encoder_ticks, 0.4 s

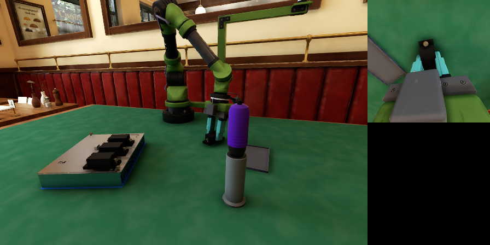R joints -11 33 51 126 -69 53 114, 224 255 26, 16 -8 -98, -45 -89 0, 33. Camera 831 410 283, -86 -40 -31, -40 91 -4
1923,2429,2632,3479,1268,2650,3343,33

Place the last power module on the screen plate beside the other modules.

1996,2373,2694,3473,1343,2687,3201,0
